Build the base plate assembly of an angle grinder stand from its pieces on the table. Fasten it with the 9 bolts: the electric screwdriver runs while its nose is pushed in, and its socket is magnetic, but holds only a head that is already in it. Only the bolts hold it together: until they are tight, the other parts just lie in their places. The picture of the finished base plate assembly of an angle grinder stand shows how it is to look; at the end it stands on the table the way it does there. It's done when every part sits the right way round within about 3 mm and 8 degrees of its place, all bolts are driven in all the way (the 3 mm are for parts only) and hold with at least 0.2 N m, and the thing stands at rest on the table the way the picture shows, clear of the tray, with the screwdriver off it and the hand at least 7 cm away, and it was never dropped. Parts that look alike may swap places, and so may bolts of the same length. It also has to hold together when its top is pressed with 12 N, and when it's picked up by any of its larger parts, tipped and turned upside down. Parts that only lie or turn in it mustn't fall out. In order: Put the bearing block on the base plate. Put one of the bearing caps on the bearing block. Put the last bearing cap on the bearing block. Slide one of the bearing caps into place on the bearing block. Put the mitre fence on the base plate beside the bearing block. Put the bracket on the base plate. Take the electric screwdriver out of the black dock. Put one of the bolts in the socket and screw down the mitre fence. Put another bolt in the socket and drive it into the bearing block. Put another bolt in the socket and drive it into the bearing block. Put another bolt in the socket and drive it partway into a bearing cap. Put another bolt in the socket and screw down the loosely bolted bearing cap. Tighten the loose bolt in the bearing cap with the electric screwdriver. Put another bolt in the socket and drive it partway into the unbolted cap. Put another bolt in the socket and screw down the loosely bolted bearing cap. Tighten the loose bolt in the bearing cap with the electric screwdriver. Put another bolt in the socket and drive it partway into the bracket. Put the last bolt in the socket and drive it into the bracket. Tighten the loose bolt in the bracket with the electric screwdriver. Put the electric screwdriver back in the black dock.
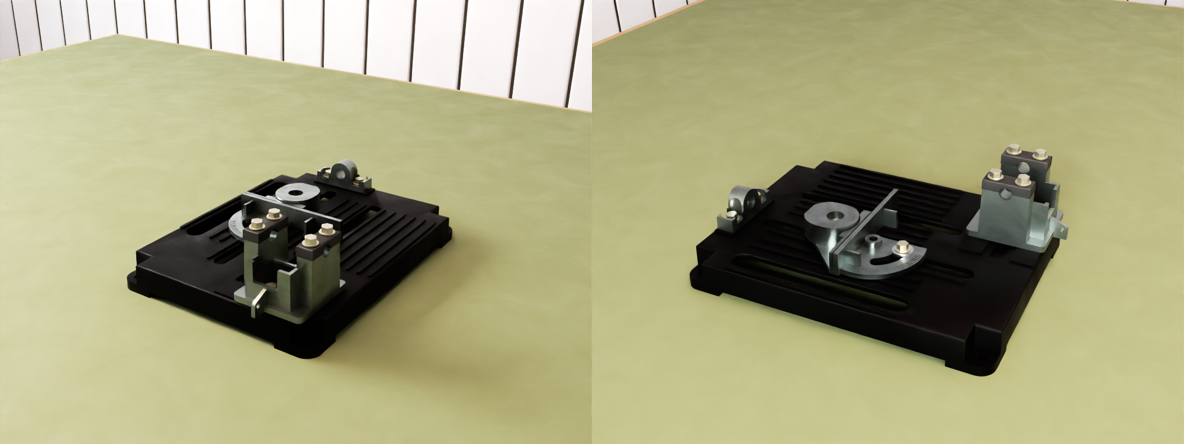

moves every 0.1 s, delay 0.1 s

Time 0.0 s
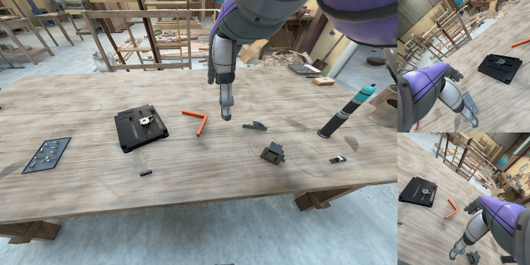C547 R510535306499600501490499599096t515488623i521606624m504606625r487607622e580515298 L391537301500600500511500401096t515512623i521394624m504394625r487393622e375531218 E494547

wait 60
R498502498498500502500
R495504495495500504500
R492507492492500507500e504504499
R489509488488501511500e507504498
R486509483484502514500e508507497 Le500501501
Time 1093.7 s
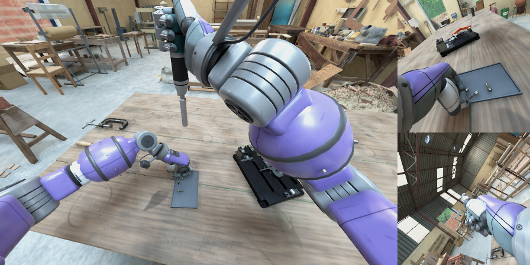C542 R475501317403486519521486597000t554600578i522535561m505532559r489529555e569565277 L482627320504598480402500478000t517463606i518443608m506457574r490460566e405575274 E510542

Lt500502502
hold
Lt500504502i500498500
hold
L500502499t501504502
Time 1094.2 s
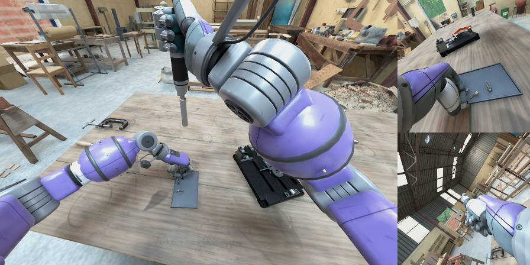C542 R475501317403486519521486597000t554600578i522535561m505532559r489529555e569565277 L483627320504598480402500478000t517463606i518442608m506457574r490460566e405575274 E510542

hold
L500503499t500504502
L500504500
L500498501t499500500
Lt500498499
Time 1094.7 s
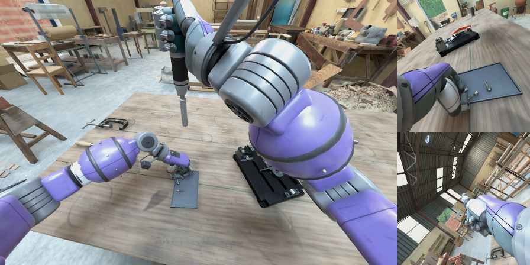C542 R475501317403486519521486597000t554600578i522535561m505532559r489529555e569565277 L483628319504598480402500479004t518468607i518441608m506457574r490460566e405575274 E510542

L500498500
hold
hold
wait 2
L500497500
L500491500
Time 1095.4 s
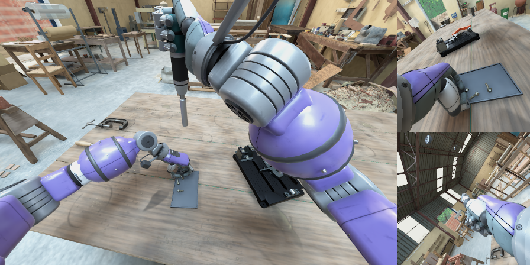C542 R475501317403486519521486597000t554600578i522535561m505532559r489529555e569565277 L483627319504598480402500478002t518466607i518441608m506457574r490460566e405575274 E510542

L500487501
L500486501
L499488500
L499494500
hold
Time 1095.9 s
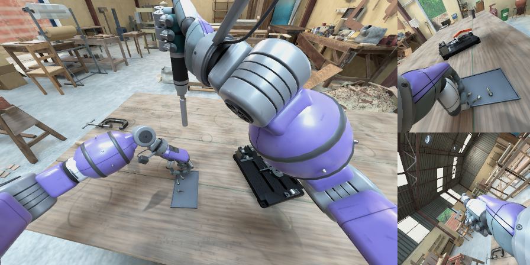C542 R475501317403486519521486597000t554600578i522535561m505532559r489529555e569565277 L482621320504598480402500478002t518466607i518441608m506457574r490460566e404573275 E510542

hold
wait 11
L500500501i500499500
L497502508
L494504514t500501500
L493504515499499500500
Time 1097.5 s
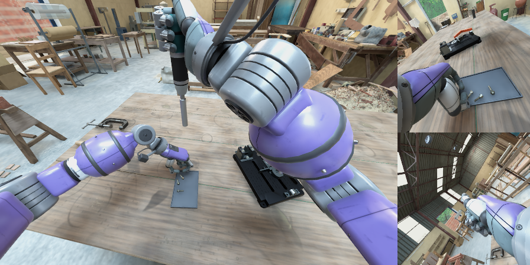C542 R475501317403486519521486597000t554600578i522535561m505532559r489529555e569565277 L482622322504598480402500478002t518466606i519440608m506457574r490460566e405573276 E510542

L494504513
L497502508
hold
L500500500
hold
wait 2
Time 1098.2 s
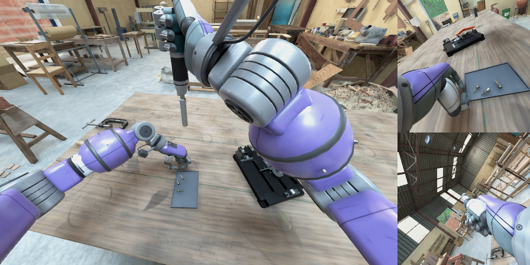C542 R475501317403486519521486597000t554600578i522535561m505532559r489529555e569565277 L480623326504598480403500478003t518467607i519440608m506457574r490460566e407573277 E510542

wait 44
L501500498
L503502492501501500500
L504503486
L504504485500501500500
L504505487
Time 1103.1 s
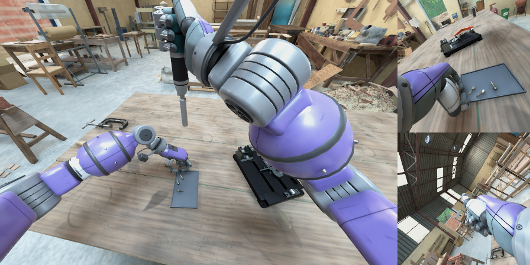C542 R475501317403486519521486597000t554600578i522535561m505532559r489529555e569565277 L481624322504598480402500479003t518467607i519440608m506457574r490460566e406573276 E510542

L503508492
L502508497
L501505500
L500502500
hold
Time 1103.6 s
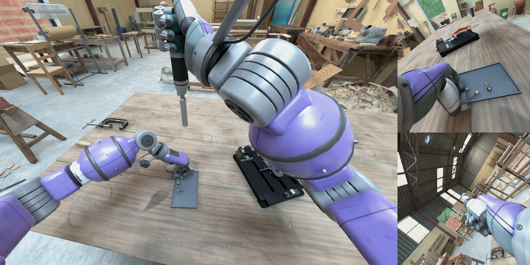C542 R475501317403486519521486597000t554600578i522535561m505532559r489529555e569565277 L482627320504598480402500479003t518467607i519440608m506457574r490460566e405575274 E510542

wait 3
L500501500
L499501501
L500501501
L500501501
L500502500
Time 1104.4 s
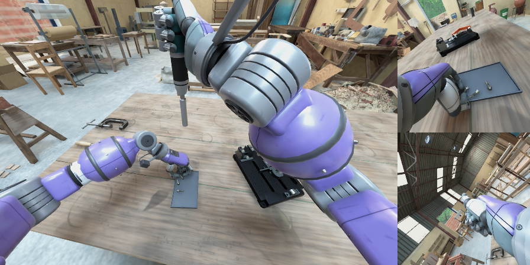C542 R475501317403486519521486597000t554600578i522535561m505532559r489529555e569565277 L482628320504598480402500479003t518467607i519440608m506457574r490460566e405575274 E510542

hold
L500501500
L500501500
L500502500
L500503499
L500500500
hold
Lt499501501
hold
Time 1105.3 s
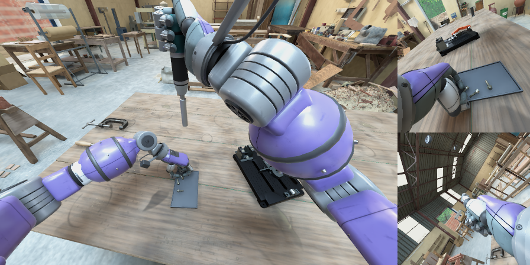C542 R475501317403486519521486597000t554600578i522535561m505532559r489529555e569565277 L482628320504598480402500479003t518466607i519440608m506457574r490460566e406575274 E510542

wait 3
Lt500499500i500502500
L499500499t500499499i500501499
Lt500496498i500504498m500500498r500500499
Lt501494497i501505497m500500497r500500497
Li501505498m500500497
Lm500500497r500500497
Lm500500497r500500497
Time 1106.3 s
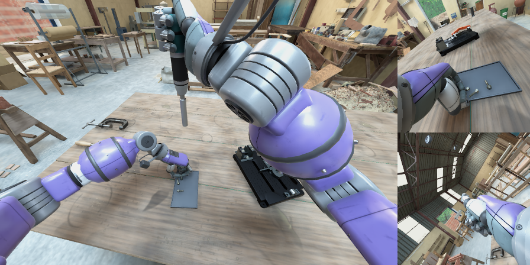C542 R475501317403486519521486597000t554600578i522535561m505532559r489529555e569565277 L482628320504598480402500479000t518461604i519445605m506457571r490460563e405575274 E510542

L501500499t500498500i500502500m500500497
L503500498t499503503i499497503m500499503r500500505
L500500500i499496503
Lt499504503
Lm500500502
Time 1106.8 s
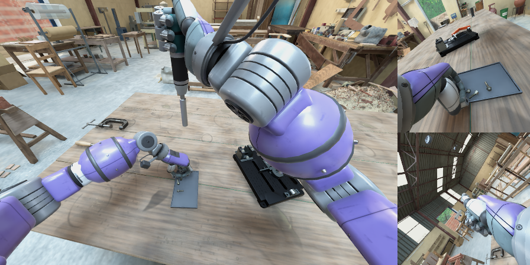C542 R475501317403486519521486597000t554600578i522535561m505532559r489529555e569565277 L482628320504598480402500479000t518460604i519444608m506456571r490460565e406575274 E510542

hold
Lm500500502
Lm500500501
hold
L501500499
L503500498
hold
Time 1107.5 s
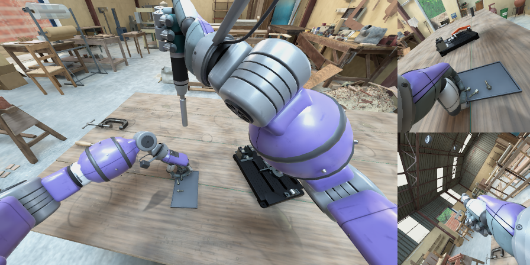C542 R475501317403486519521486597000t554600578i522535561m505532559r489529555e569565277 L482628320504598480402500479000t517464607i518443608m507456574r490460566e406575274 E510542

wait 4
Lt500501500i500498500
L499499500
hold
L500501499t500501500
L500502499
